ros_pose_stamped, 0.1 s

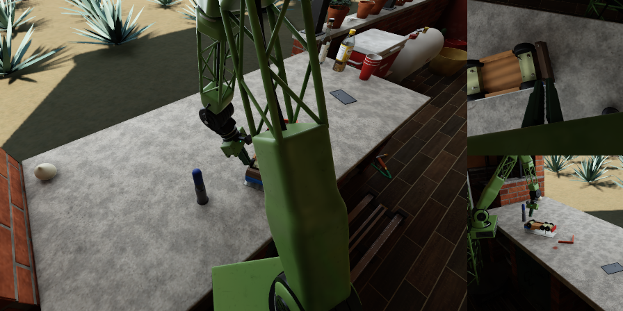R 516 56 122, -27 -44 -86, -86 52 0, 6. Base. Head -8 48. Camera 18 184 740, 66 -9 -74, -14 -99 0
pose: {position: {x: 0.5161, y: 0.0560, z: 0.1217}, orientation: {x: 0.473, y: -0.840, z: 0.131, w: 0.232}}
gripper: {position: 0.0058}
base: {forward: 0.0000, left: 0.0000, turn_left: 0.000}
head: {pan: -0.138, tilt: 0.838}

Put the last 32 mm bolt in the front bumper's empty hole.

pose: {position: {x: 0.5162, y: 0.0561, z: 0.1196}, orientation: {x: 0.473, y: -0.839, z: 0.133, w: 0.234}}
gripper: {position: 0.0002}
head: {pan: -0.136, tilt: 0.838}
